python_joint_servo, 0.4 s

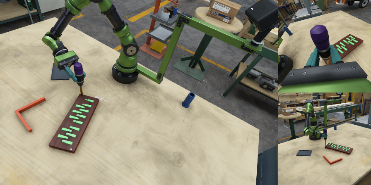R joints 40 29 -4 115 14 111 -9, 305 -66 916, 14 91 -39, 99 -15 1, 37. Camera 654 378 1460, -62 -24 -74, -53 83 18
arm.servo_j([0.706, 0.503, -0.072, 2.002, 0.245, 1.937, -0.151])
arm.gripper.move(0.037)

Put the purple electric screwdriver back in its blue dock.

arm.servo_j([0.747, 0.463, -0.067, 2.083, 0.274, 1.892, -0.273])
arm.gripper.move(0.000)
